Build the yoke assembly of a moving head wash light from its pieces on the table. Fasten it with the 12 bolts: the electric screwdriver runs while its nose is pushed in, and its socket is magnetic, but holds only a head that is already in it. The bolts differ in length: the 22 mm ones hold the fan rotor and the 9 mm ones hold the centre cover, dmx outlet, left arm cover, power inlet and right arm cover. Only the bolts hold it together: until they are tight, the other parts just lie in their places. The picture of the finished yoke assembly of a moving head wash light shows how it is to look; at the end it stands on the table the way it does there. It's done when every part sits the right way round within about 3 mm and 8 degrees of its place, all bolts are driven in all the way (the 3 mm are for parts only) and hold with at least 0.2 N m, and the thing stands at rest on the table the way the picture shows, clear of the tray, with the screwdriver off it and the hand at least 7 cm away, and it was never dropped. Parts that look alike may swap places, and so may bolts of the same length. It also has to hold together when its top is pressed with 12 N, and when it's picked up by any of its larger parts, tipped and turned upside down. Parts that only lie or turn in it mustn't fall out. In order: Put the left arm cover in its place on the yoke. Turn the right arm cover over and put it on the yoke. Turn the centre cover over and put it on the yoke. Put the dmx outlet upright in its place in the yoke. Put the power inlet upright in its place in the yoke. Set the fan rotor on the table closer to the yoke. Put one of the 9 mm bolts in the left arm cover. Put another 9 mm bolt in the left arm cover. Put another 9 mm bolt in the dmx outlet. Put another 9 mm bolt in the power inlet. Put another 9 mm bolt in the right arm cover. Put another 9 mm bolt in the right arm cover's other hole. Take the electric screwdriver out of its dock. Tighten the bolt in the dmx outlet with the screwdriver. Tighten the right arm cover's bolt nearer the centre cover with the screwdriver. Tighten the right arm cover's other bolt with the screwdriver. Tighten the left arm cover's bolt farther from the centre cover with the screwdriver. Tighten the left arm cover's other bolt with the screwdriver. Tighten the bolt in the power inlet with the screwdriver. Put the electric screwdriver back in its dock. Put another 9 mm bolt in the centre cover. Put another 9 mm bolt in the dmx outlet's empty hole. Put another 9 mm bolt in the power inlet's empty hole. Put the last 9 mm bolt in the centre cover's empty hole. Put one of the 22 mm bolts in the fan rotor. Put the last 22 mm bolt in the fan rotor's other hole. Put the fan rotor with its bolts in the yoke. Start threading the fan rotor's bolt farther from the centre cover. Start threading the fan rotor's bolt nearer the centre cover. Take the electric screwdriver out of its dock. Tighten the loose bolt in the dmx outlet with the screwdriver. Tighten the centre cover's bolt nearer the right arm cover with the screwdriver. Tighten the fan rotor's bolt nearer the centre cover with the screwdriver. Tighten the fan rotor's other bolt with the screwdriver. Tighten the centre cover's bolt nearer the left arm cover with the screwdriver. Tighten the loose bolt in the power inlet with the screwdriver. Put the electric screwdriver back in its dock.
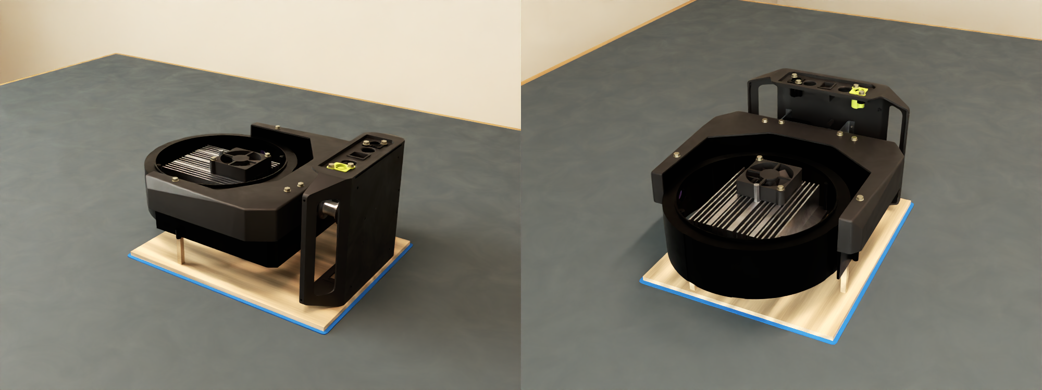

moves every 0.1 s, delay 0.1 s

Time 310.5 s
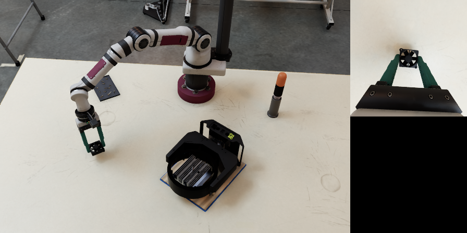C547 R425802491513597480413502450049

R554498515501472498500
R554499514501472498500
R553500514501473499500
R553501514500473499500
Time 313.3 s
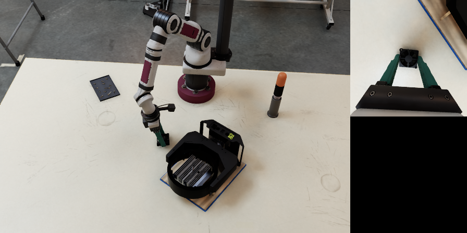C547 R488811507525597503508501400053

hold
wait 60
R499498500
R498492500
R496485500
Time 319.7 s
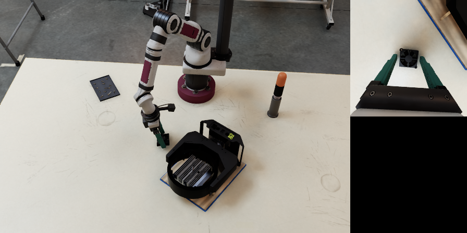C547 R488811508525597503508501400064

R492480501
R486480505
R476485515501499500500
R466492524501498500460
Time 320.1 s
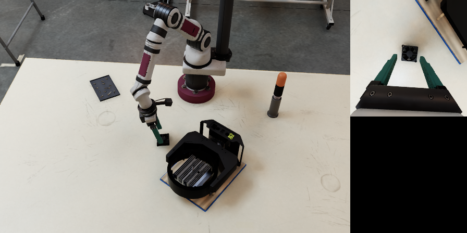C547 R484803508525597502507501400064

R460498530500498500460
R458500534500497500460
R458501536500496501460
R458502537500496502471
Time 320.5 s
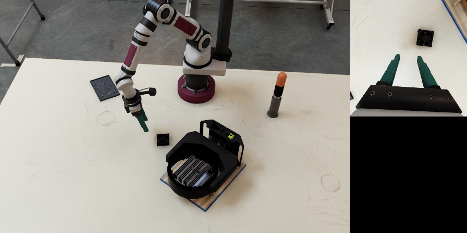C547 R468801520526597502510500401041

R458502538499496503500
R458502539499495503500
R458502538499495503500
R459502537499494504500
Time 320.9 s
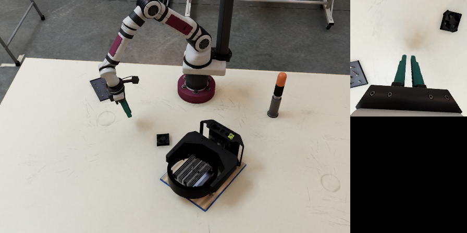C547 R450802536524597501516497401012

R459501538499494505500
R460501538499494506500
R459500538499494507500
R458500538499493508500
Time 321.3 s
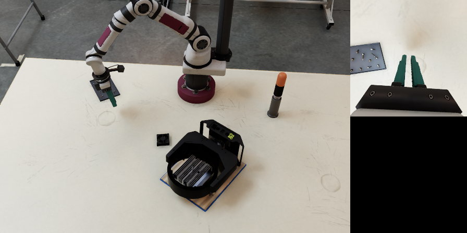C547 R433802552518598500524495403012

R458500540500493508500
R459501539500493508500
R461502537501493509500
R465504533501493509500
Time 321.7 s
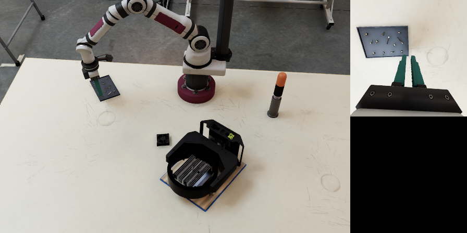C547 R416802568509600499534496406012

R475506523501495506500
R485507513501497504500
R493506505
R497503502
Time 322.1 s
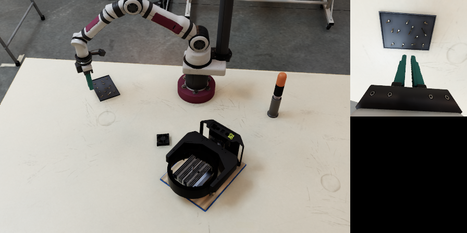C547 R406804578501600500541499409012

hold
R500500500
hold
hold
hold
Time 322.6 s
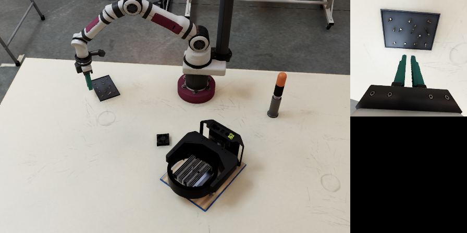C547 R405805578499600500541500409012

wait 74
R502499497500499501500
R506498492499497502500
R512498486498495503500
R519499480498493503500
R520501480498493503500
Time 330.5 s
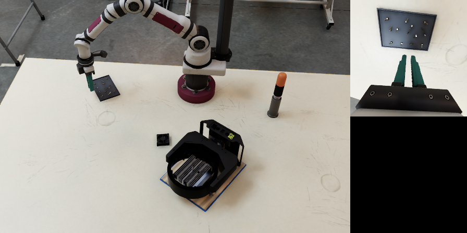C547 R408804575497600499545500411012

R515504486499494502500
R509504492499497501500
hold
R501501499
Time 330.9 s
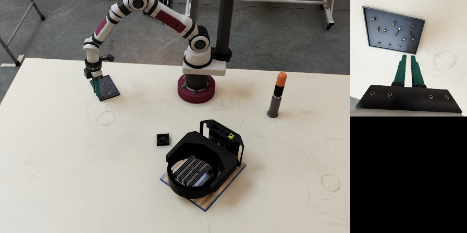C547 R415805569493600497552501414012

hold
hold
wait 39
R503501501500499500500
R508503505500498500500
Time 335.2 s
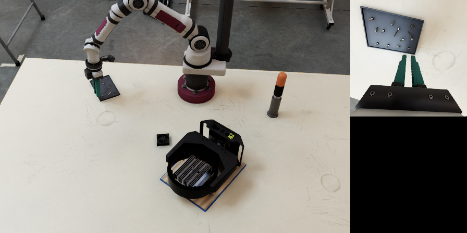C547 R415805569493600496552500414012

R511506508500497500500
R512508509500497500500
R511508507500497500500
R506509503
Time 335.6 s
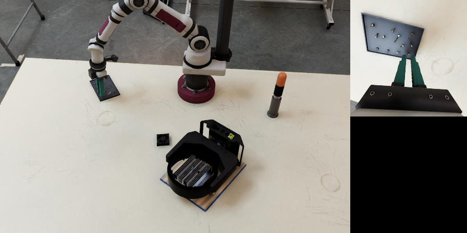C547 R419808571493600496555500416012

R502508501
R500506500
R500504500
hold
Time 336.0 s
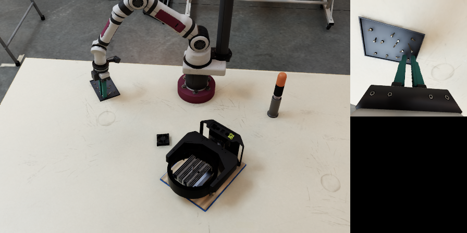C547 R420811572493600496556500417012

hold
R500500500500500500488
hold
hold
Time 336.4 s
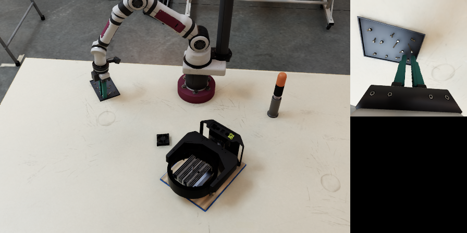C547 R420812572493600496556500417011

hold
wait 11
R500496500
R500490500
R507487494501501496500
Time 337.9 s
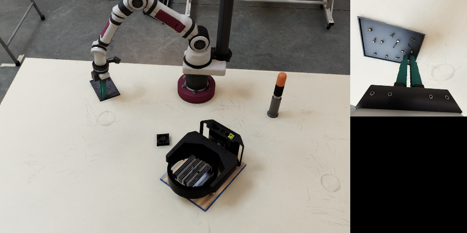C547 R420811572493600496556500417006

R518488484501503490500
R529491476501505485500
R537494470502507480500
R542496467504508478500
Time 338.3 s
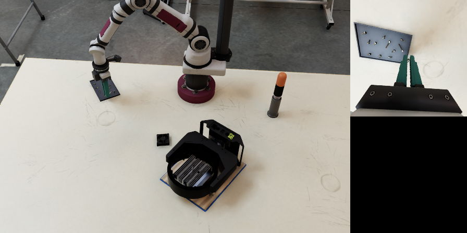C547 R427806567505600498552495415006

R544498467505508477500
R544499467506508477500
R544500466506509477500
R544500465506509477500
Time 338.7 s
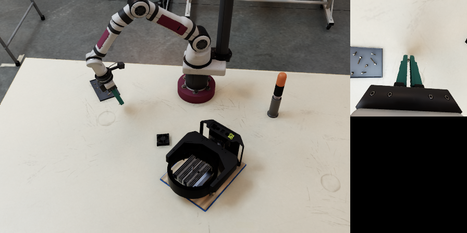C547 R444805553535594504539489409006

R544499465506508477500
R544499466506508478500
R543499466505508478500
R542498465505508478500
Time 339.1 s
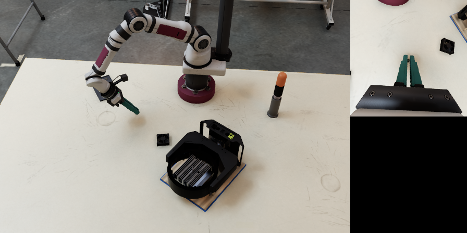C547 R462804539563577507525489404006

R542496465506508478500
R541494466507508478500
R540493466507508478500
R536495469506508480500
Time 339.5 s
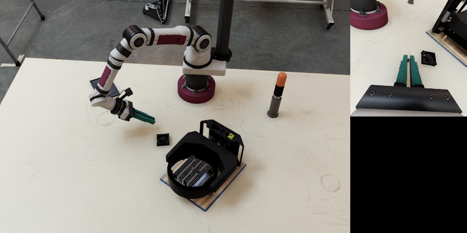C547 R477804526582557506513492401006

R530499475506507483500
R520503483505505488500
R509508492
R502509498
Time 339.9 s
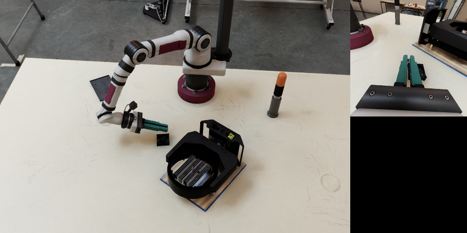C547 R491803514595532503503501400006

hold
R500502500
hold
hold
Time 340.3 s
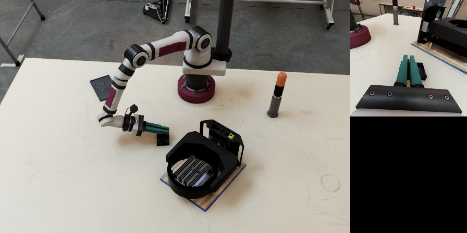C547 R492805513595531502501501400006

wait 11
R500501500
R500503500
R500503500
R500502500
R500502500
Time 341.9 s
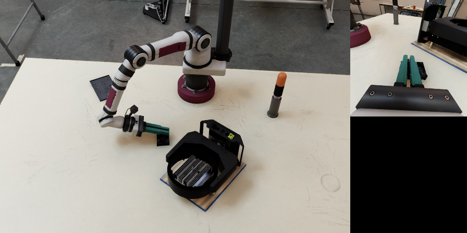C547 R492806513595531502502501400006

hold
R500502500
hold
R500502500
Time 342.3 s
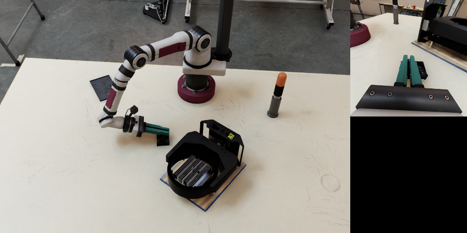C547 R492807513595531502502501400006

R500502500
hold
hold
hold
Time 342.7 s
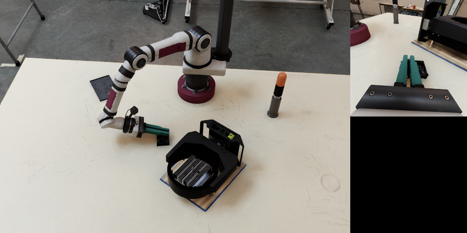C547 R492808513595531502502501400006

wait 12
R500501500500500500515
R500501500500500500506
R500500500
hold
R500497500
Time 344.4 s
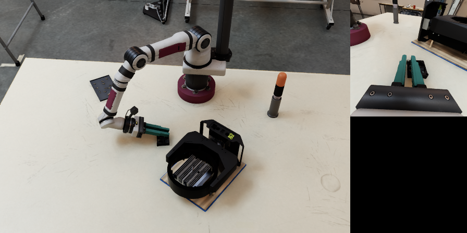C547 R492808513595531502502501400012

R500491500
R501489501497496501500
R503491502490488505500
R505494503483480508500
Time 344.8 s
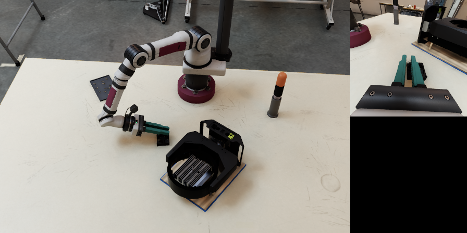C547 R492805514595532503504500400012

R505497504480475510500
R505499504479474510500
R504499503479473509500
R503499503479472508500
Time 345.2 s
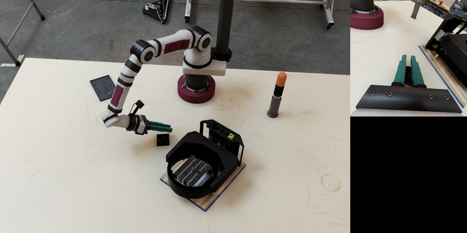C547 R494803515587546520532479408012

R501499503479471507500
R500499502479471507500
R499500501479471507500
R499500500479470506500
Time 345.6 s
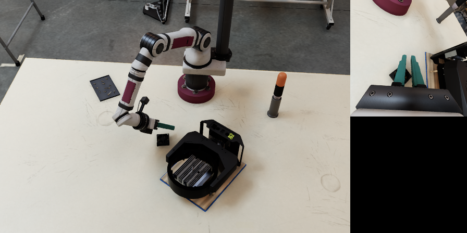C547 R496802516566566536572458445012

R499500499480470506500
R499500498481470506500
R498500498480470506500
R498500497480470506500
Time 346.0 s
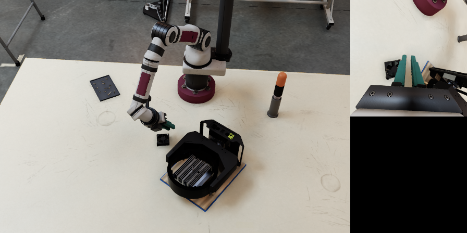C547 R497802517546580538589455489012

R498500497481470506500
R498500496481470506500
R499500496481470507500
R499500496481471508500
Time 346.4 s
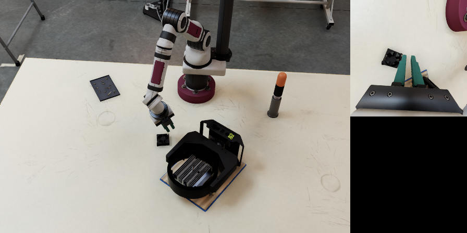C547 R496802516521594526583469547012

R499500496482471508500
R499501496485475507500
R499502496489482505500
R499502497493490503500
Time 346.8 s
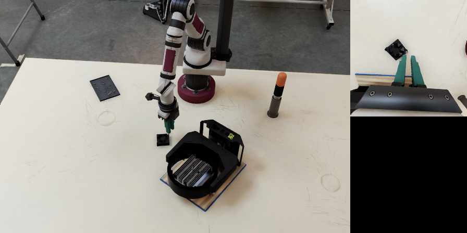C547 R496803515503600505557494582012

R500501499497496502500
hold
hold
hold
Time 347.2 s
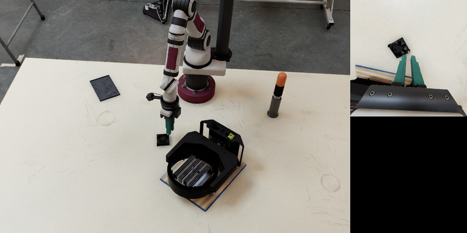C547 R495803515500600499550501587012

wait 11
R497503501
R494508503
R495510503
R496510502
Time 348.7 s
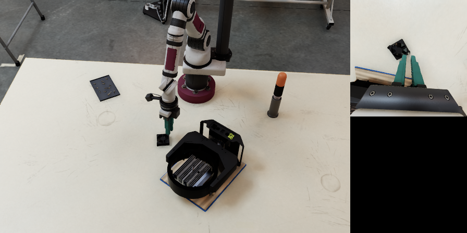C547 R494805515500600499550501587012

R498507502
R499505501
R500503500
hold
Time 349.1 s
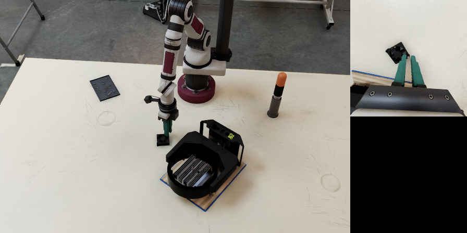C547 R493808516500600499550501587012

hold
R500500500500500500488
hold
hold
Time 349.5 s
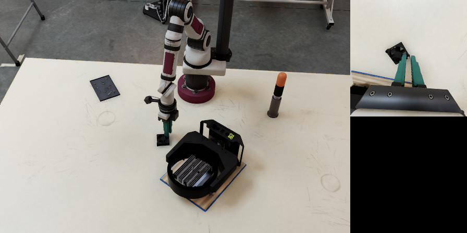C547 R493809516500600499550501587011

hold
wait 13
R500496500
R500491500
R500486500
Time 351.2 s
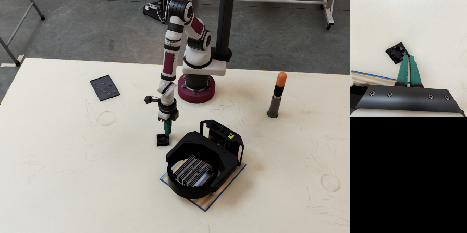C547 R493808516500600499550501587004

R501482499500499500500
R503475492499493501500
R505468483499486502500
R510464475499481502500
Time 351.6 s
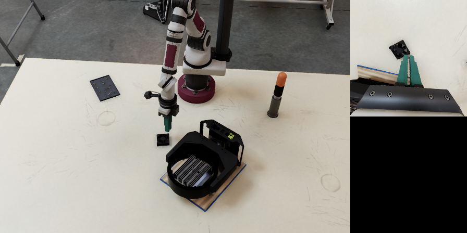C547 R494800515499600498546502589004

R515464469500477501500
R518467466501475500500
R521471464503475499500
R523475460504476499500
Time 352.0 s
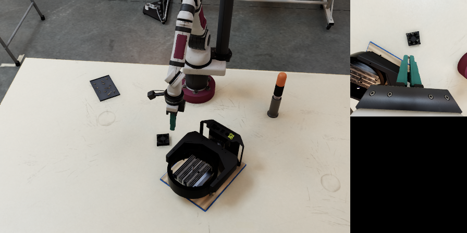C547 R499785503497600498516502599004

R525480457504476498500
R525486456504477497500
R525491455503478496500
R526495455502478496500
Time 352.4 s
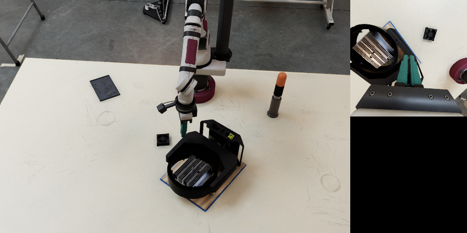C547 R508776486498600505482495598004

R527498454501478497500
R528501454499478497500
R529503455498478497500
R530505456497477497500
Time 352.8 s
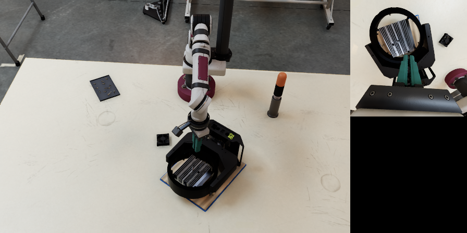C547 R519774467500600508452493587004

R531507457495477498500
R528509462494478499500
R523511470494482500500
R515512481495489499500
